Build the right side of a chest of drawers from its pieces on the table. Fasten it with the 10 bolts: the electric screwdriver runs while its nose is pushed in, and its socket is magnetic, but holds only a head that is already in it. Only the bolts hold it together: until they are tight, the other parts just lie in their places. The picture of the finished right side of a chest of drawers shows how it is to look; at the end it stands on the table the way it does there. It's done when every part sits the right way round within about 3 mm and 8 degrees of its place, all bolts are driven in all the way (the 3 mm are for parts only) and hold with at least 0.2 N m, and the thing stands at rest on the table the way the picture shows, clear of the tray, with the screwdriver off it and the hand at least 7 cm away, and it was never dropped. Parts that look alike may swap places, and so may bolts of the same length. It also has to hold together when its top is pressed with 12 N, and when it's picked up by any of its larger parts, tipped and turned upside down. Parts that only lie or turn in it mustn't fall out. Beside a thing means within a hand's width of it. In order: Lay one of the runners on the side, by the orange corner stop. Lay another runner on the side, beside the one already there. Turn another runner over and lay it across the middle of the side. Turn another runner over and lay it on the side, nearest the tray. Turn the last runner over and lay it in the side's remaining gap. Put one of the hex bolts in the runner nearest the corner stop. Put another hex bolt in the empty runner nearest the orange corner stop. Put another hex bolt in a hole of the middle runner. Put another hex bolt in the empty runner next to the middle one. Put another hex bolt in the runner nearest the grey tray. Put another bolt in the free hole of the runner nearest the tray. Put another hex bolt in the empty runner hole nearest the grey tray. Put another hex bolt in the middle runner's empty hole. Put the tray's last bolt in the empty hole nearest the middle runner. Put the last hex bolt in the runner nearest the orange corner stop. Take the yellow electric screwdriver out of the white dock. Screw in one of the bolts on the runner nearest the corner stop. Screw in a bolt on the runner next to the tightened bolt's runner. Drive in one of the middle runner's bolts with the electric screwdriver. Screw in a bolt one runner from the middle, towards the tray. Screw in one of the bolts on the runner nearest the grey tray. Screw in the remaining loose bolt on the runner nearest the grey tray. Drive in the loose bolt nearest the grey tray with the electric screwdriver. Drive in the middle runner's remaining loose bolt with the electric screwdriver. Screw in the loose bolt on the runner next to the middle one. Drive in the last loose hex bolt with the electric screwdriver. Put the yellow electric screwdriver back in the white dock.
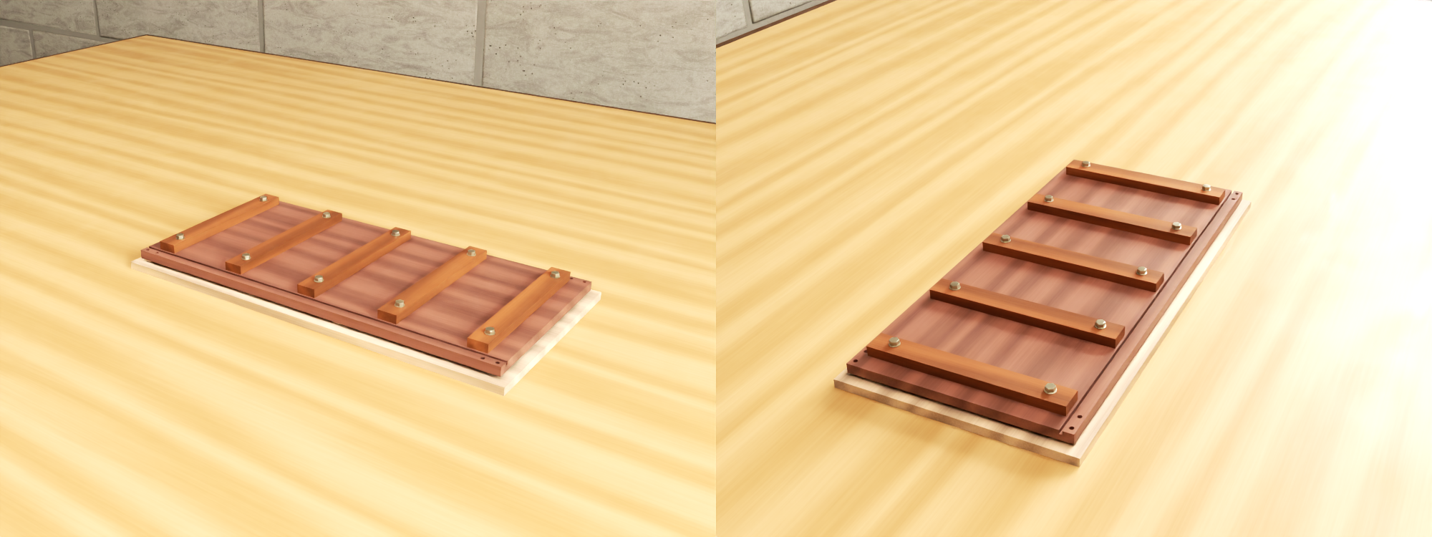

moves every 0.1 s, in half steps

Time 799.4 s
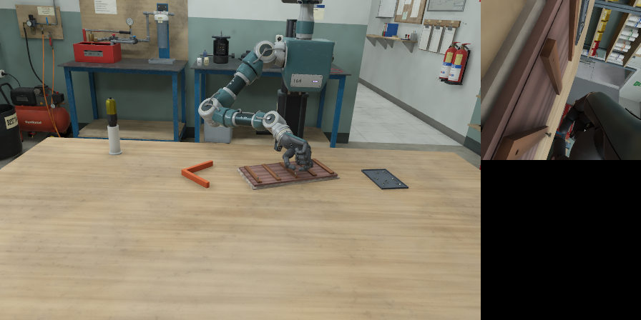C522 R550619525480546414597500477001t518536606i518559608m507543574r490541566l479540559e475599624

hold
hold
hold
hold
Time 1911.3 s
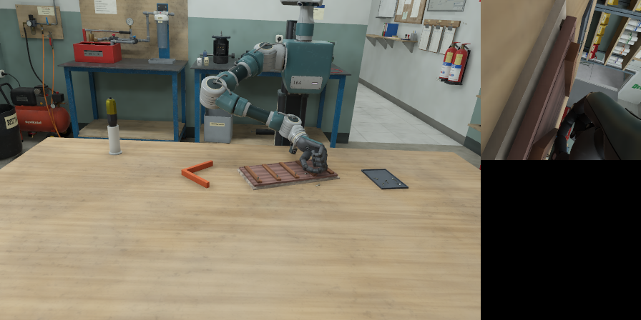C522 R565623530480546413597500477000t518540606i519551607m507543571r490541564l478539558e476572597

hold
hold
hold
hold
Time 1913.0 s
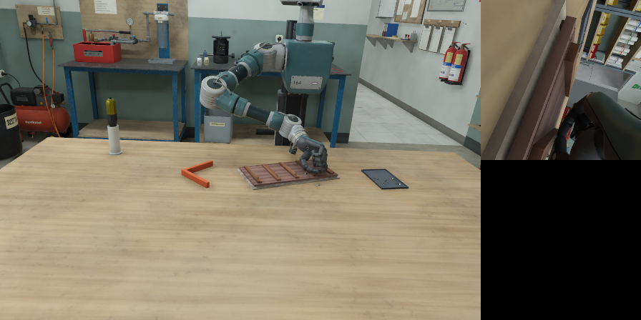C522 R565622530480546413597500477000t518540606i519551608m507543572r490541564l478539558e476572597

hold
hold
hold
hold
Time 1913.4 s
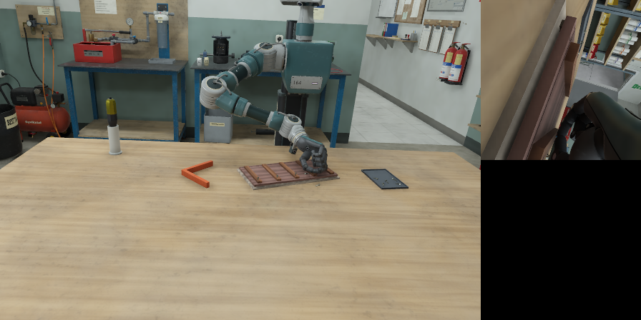C522 R565622530480546413597500477000t518540606i519551608m507543572r490541564l478539558e476572597

hold
hold
hold
hold
hold
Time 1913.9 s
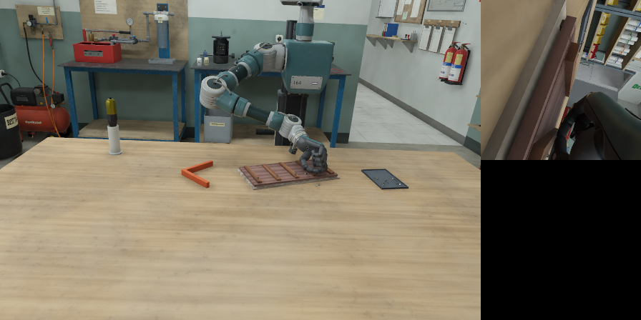C522 R565623530480546413597500477000t518540606i519551607m507543572r490541564l478539558e476572597

hold
hold
hold
hold
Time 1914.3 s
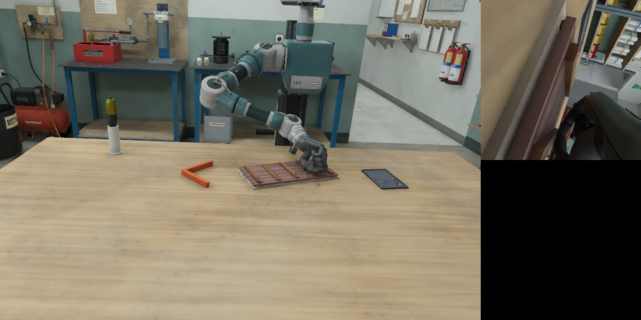C522 R565623530480546413597500477000t518540606i519551607m507543571r490541564l478539558e476572597

hold
hold
hold
hold
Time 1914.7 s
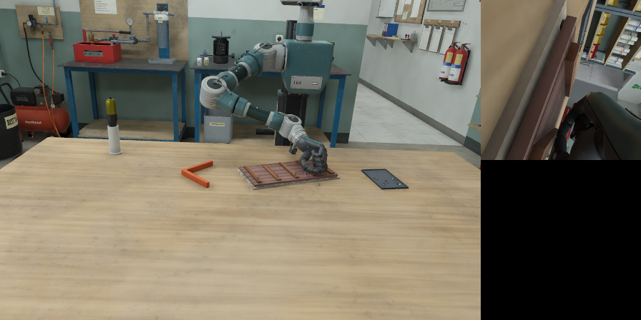C522 R565623530480546413597500477000t518540606i519551607m507543571r490541564l479539558e476572597

hold
hold
hold
hold
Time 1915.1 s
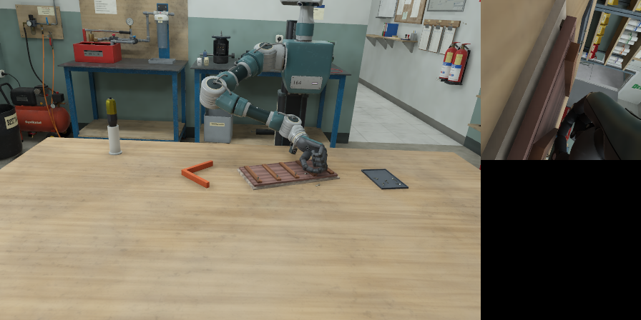C522 R565622530480546413597500477000t518539606i519551608m507543572r490541564l478539558e476572597

hold
hold
hold
hold
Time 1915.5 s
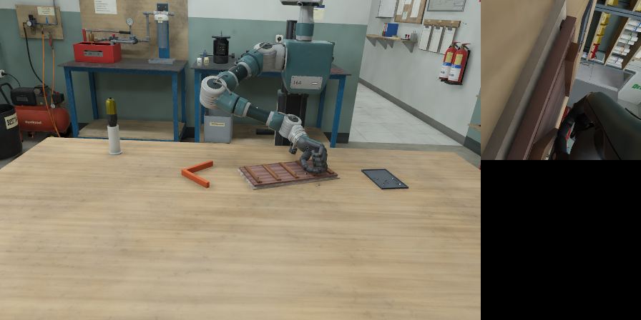C522 R565623530480546413597500477000t518539606i519551608m507543572r490541564l478539558e476572597

hold
hold
hold
hold
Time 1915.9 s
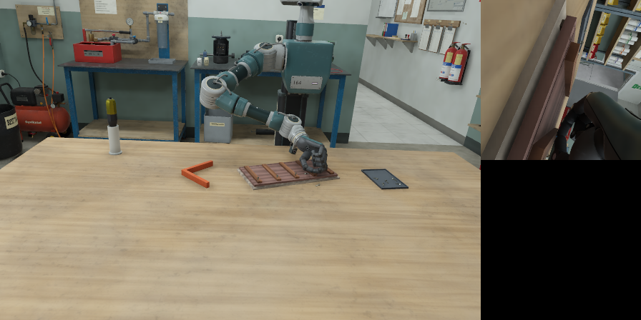C522 R565622530480546413597500477000t518540606i519551607m507543572r490541564l478539558e476572597

hold
hold
hold
hold
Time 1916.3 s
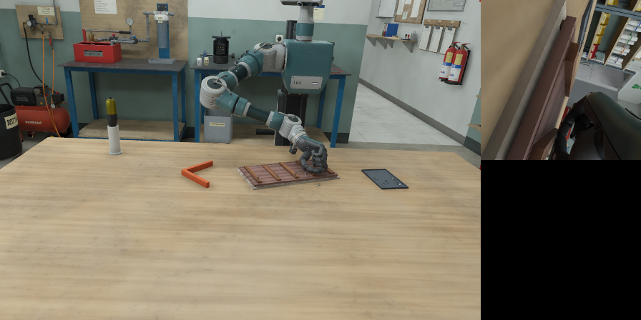C522 R565622530480546413597500477000t518539606i519551608m507544572r490541564l478539558e476572597

hold
hold
hold
hold
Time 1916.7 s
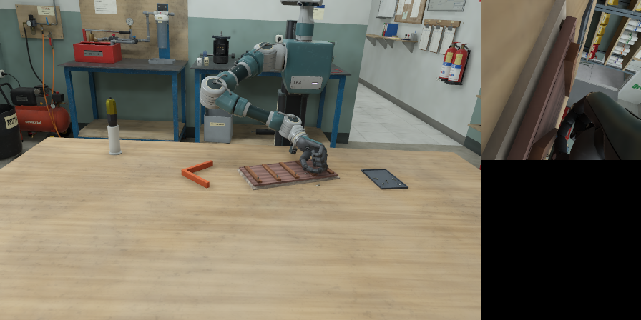C522 R565622530480546413597500477000t518540606i519551607m507543572r490541564l478539558e476572597

hold
hold
hold
hold
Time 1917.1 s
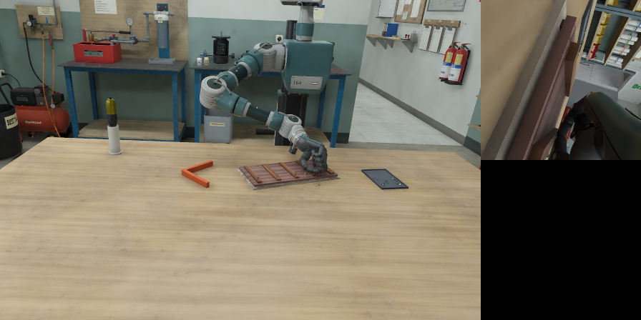C522 R565623530480546413597500477000t518540606i519551607m507543572r490541564l478539558e476572597

hold
hold
hold
hold
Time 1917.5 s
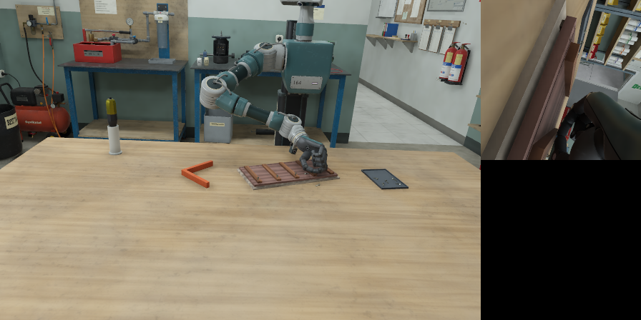C522 R565623530480546413597500477000t518540606i519551607m507543572r490541564l478539558e476572597

hold
hold
hold
hold
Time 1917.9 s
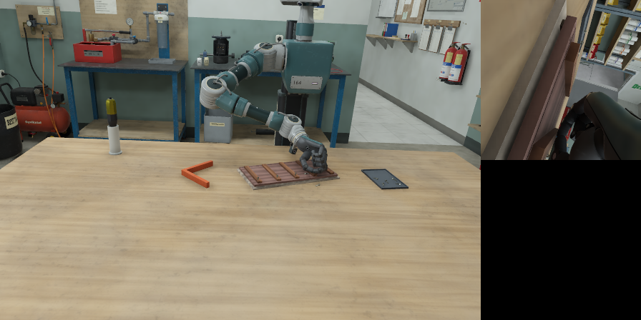C522 R565623530480546413597500477000t518540606i519551607m507543571r490541564l479539558e476572597

hold
hold
hold
hold
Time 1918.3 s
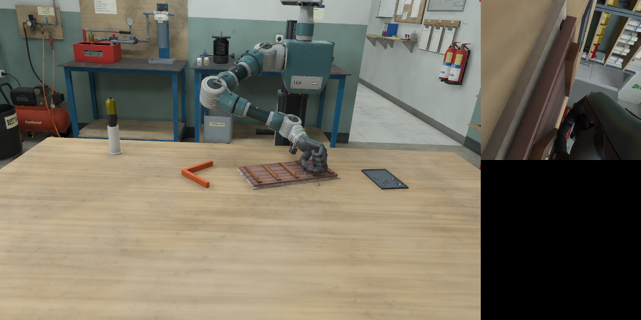C522 R565622530480546413597500477000t518540606i519551607m507543572r490541564l478539558e476572597

hold
hold
hold
hold
hold
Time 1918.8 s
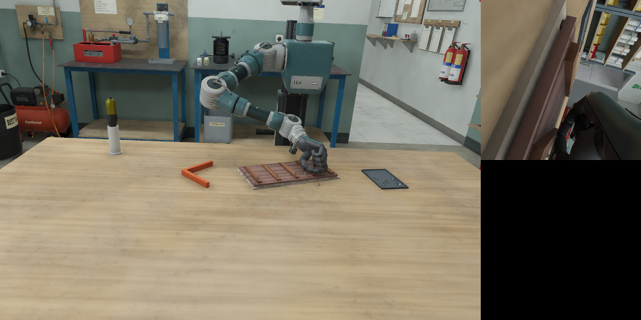C522 R565623530480546413597500477000t518540606i519551607m507543572r490541564l478539558e476572597

hold
hold
hold
hold
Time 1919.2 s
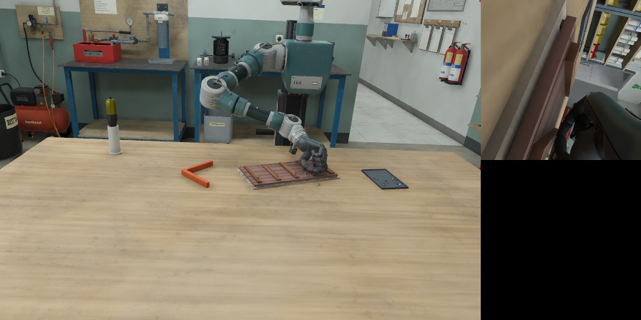C522 R565623530480546413597500477000t518540606i519551607m507543571r490541564l478539558e476572597

hold
hold
hold
hold
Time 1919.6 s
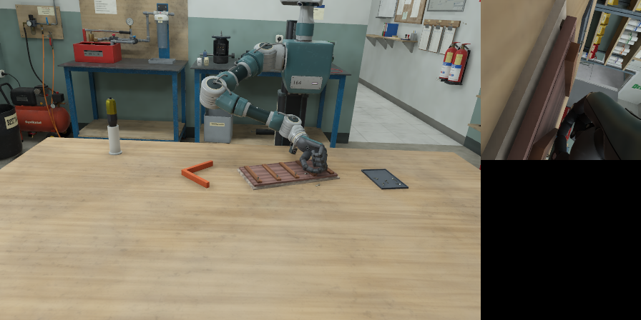C522 R565623530480546413597500477000t518540606i519551607m507543571r490541564l478539558e476572597

hold
hold
hold
hold
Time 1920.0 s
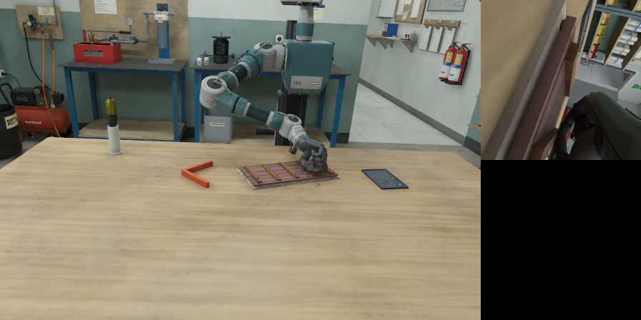C522 R565623530480546413597500477000t518540606i519551607m507543572r490541564l478539558e476572597

hold
R502498502
R502496502
hold
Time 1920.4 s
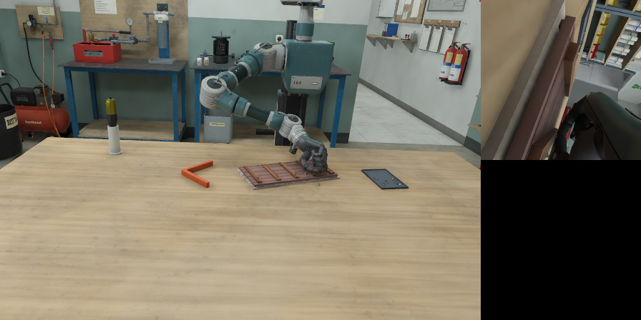C522 R566622530480546413597500477000t518540606i519551607m507543571r490541564l479539558e476572597

R502496502
R502496502
hold
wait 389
R502498502t500504498i500497498
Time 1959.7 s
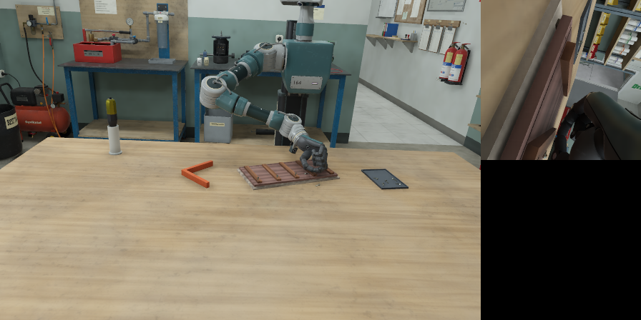C522 R566622530480546413597500477000t518540606i519551607m507543571r490541564l479539558e476572597

R500494502t501511494i502490494m500500499r500500498l500501499
R500490502t503518488i504484488m500500497r500500497l501501498
R500486502t504522484i505481484l501501498
R502484502502502500500t504523483i505481484m500500497r500500497l501501498
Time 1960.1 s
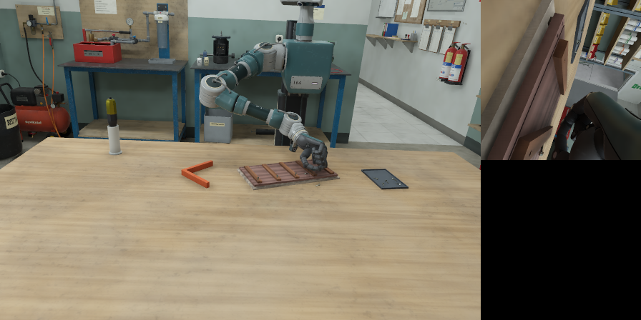C522 R565620530480546413597500477000t518541606i519550607m507543569r490541561l479540556e476571597

R502478500510508497500m500500497r500500497l500500498
R500472498520514495500t503520485i504482486m500500497l500500498
R498474498529520490500t503517488i504485489m500500497r500501497l500500498
R496478498537526485500t502516489r500501499
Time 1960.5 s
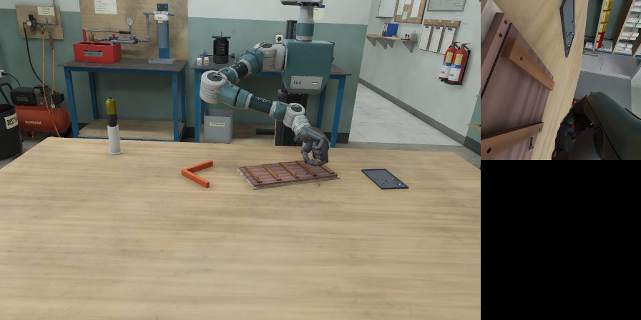C522 R565616530475556421595499469000t518542607i519550608m507544566r490541559l479540553e477566594

R494484498541530481500t501511492i502491493m500500502r500500501l500500501
R492488497543532477500t500502497i500499498m500500506l500499504
R492492499540532475500t500496500i499506500m499501508r500499506l500499503e503476490
R492492497538532473500t500497500i499505501m499500506
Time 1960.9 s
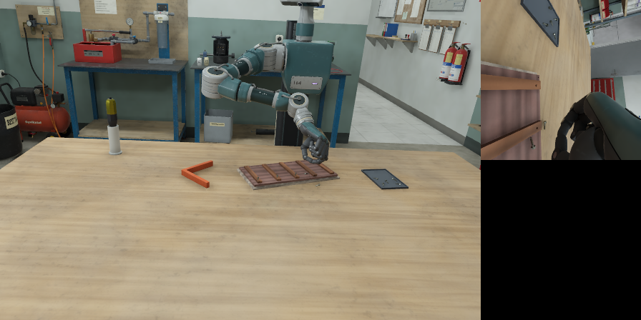C522 R563615530472582450585497447000t518540606i519553607m506544571r490541562l479540556e478561592

R490496497536532472500t500496501i499506501l500500502
R488500495536532470500t500497500m500500502r500500502
R488504497534532468500t500497500r500500502
R488506497532532466500l500500502
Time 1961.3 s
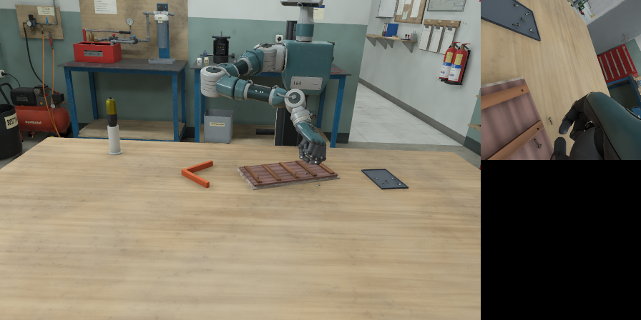C522 R561616530483596478570496429000t518537606i518557608m506544574r490540565l479540558e477560592

R486508497528532464500t500499500
R486512497526532462500
R486516499524530462500
R486520499520528467500
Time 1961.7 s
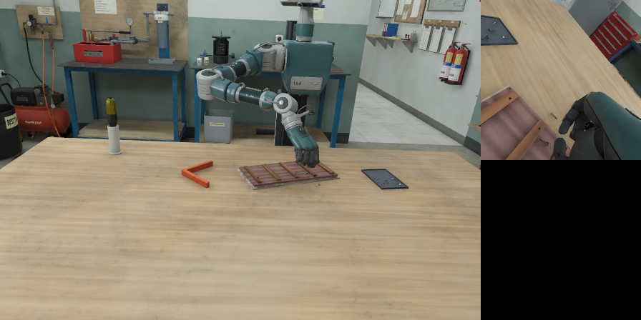C522 R558619530506600497552494414000t518536606i518558608m506544574r490541566l479540559e473564596

R490522499514522473500
R494522500509514481500
R498514502503506492500
hold
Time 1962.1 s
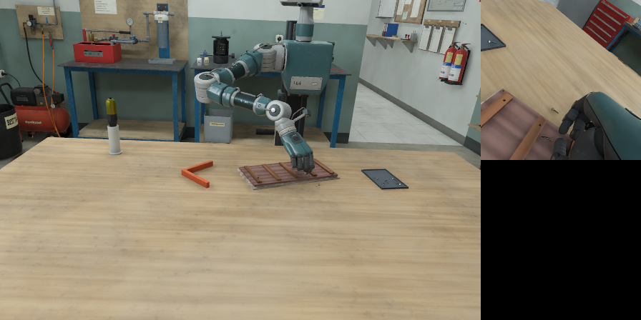C522 R557622530517599502543494410000t518536606i518558608m506544574r490541566l479540559e471568599

hold
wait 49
R504500504500498500500
R508502505500494500500e500494498
R511504507498490500500
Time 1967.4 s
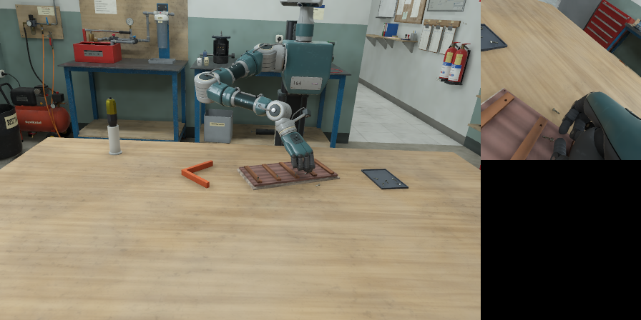C522 R558622530517599502545494411000t518536606i518558608m506544574r490541566l479540559e471567599

R513504507498490500500
R511506507500490500500
R511508507500492500500
R506506506500494500500
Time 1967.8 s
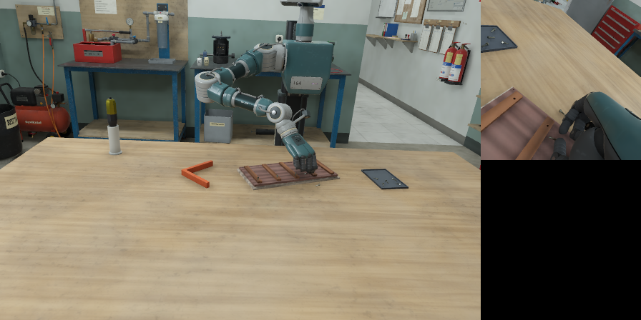C522 R559624531517599503551494414000t518536606i518558608m506544574r490541566l479540559e472567599

R504504506
hold
R502500502
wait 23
R502502502
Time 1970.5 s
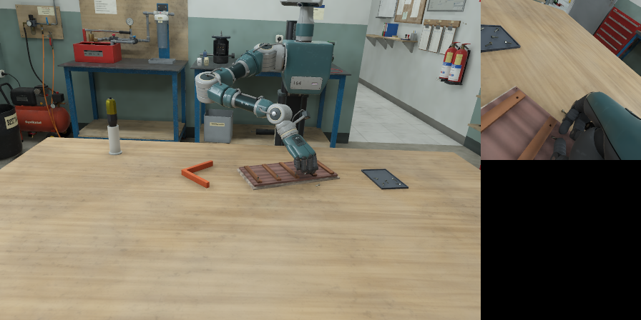C522 R560624532517599503552494415000t518536606i518558608m506544574r490541566l479540559e472568599

R502506502
R502508502
R502508502
R502508502
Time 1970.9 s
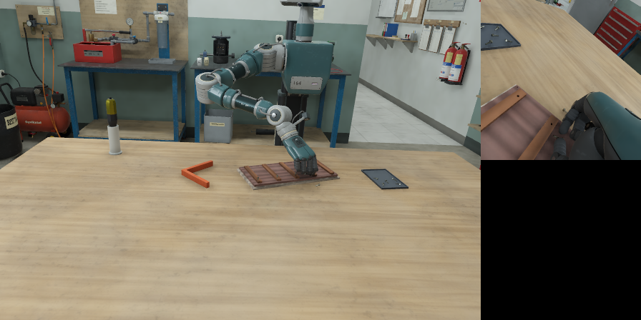C522 R560626532517599503552494415000t518536606i518558608m506544574r490541566l479540559e472568599

R502508502
R502506500
R502498502
hold
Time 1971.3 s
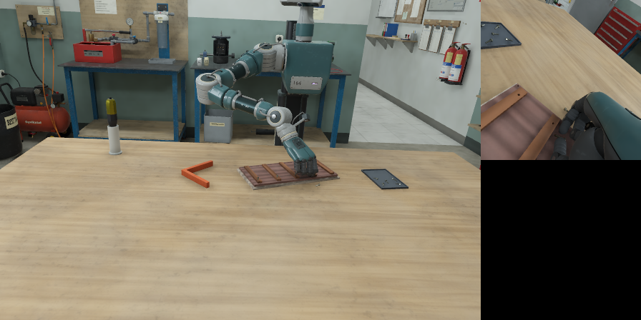C522 R560627532517599503552494415000t518536606i518558608m506544574r490540566l479540559e473569599

hold
hold
hold
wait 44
R500500500t500504500i501495500
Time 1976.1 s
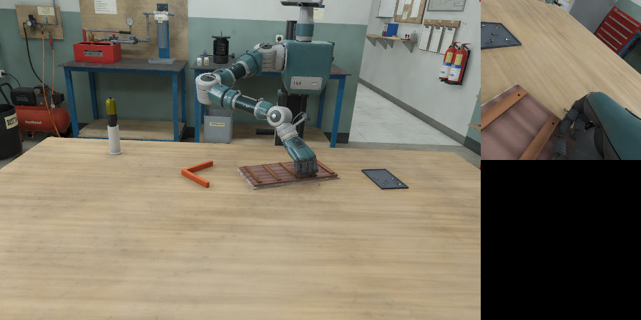C522 R560626532517599503552494415000t518536606i518558608m506544574r490540566l479540559e472569599

hold
Rt500504500i501495500
Rt500503500i500497500
Rt500503500i499500500
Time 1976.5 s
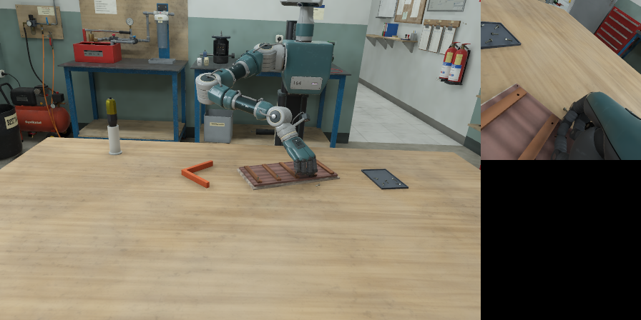C522 R560626531517599503552494415000t518540606i519553608m506544574r490540566l479540559e472569599

Rt500501499i500498499m500500499
Rm500500497r500500497l500500498
Rt500501499i501496499
Rm500500497l500500497
